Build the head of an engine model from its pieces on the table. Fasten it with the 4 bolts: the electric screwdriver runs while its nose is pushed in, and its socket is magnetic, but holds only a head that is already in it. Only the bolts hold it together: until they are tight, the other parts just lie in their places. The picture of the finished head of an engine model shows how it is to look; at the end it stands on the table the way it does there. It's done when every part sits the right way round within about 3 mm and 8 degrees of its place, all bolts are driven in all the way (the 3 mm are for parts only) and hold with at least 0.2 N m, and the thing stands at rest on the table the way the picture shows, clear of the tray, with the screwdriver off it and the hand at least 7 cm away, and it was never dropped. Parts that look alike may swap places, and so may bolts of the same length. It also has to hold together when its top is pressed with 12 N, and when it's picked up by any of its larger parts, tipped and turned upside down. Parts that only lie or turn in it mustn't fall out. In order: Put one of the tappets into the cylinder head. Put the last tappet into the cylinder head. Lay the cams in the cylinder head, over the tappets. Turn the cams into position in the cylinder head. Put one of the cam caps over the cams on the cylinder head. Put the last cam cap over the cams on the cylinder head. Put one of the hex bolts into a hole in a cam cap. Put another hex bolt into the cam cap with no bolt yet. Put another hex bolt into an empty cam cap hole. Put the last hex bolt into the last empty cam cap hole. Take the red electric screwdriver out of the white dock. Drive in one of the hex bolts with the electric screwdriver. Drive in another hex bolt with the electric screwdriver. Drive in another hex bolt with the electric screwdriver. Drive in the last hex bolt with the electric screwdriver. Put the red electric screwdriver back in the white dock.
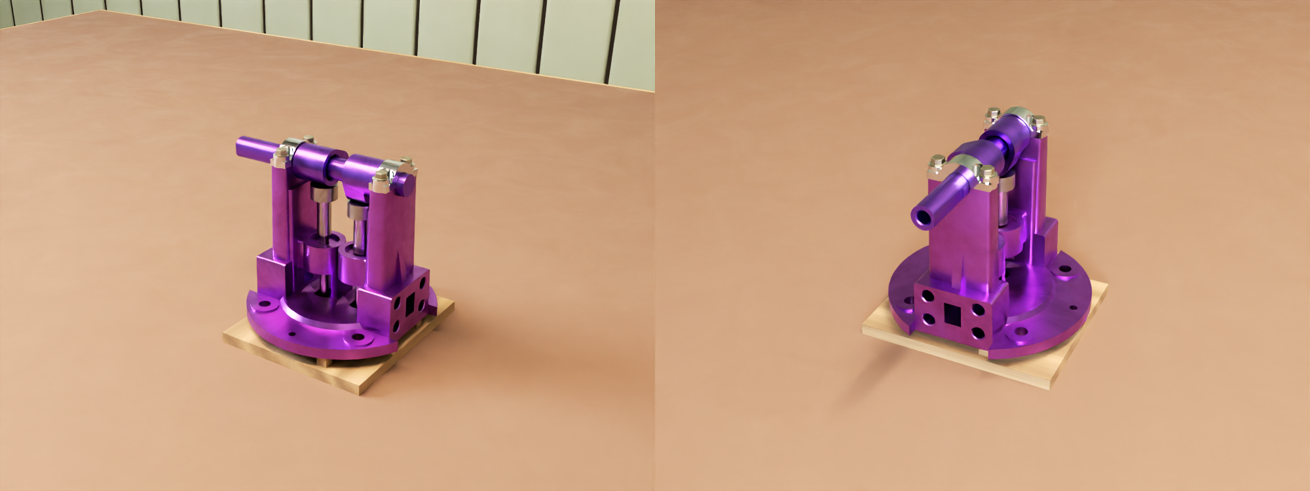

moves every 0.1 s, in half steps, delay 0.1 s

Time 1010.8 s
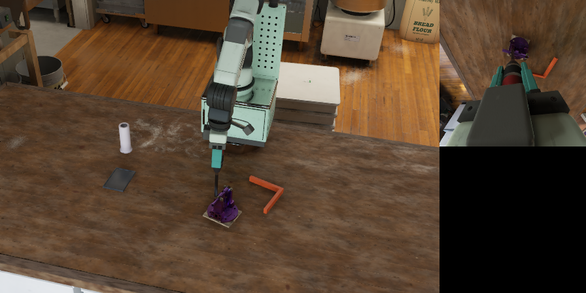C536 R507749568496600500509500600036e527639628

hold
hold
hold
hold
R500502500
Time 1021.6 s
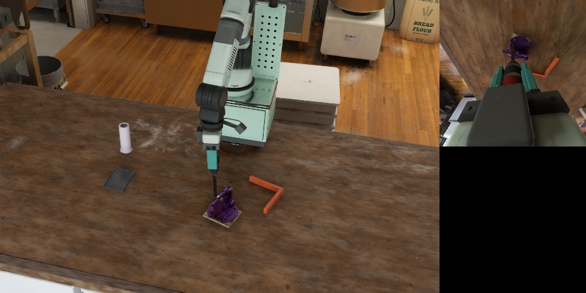C536 R503751570508599493509506599036e518637630

R478508515489500480500
R476508515489500478500
R476508515489500478500
R480508515488500482500
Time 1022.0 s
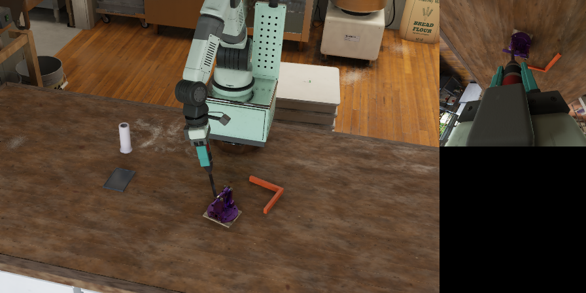C536 R498752573524596484511514598036e506636633

R486506512490500487500
R493504507495500493500
hold
hold
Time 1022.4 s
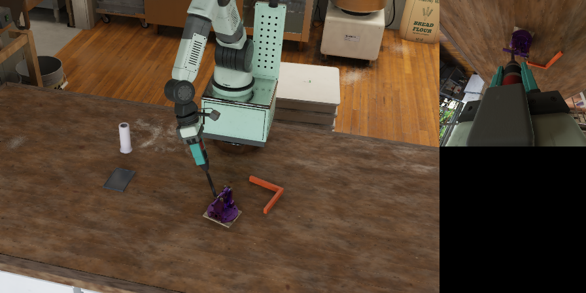C536 R495753575530593479512518598036e501636635

R500500500502500500500
hold
hold
hold
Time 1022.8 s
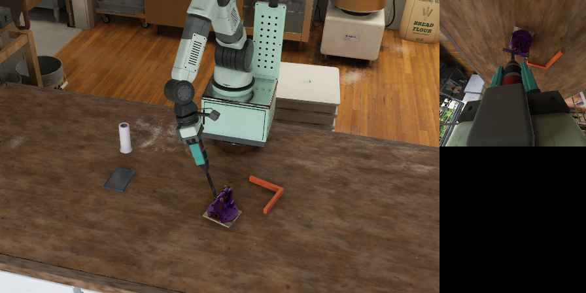C536 R495753574530593479512518598036e501637635

hold
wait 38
R498494502
R495484505
R493462507
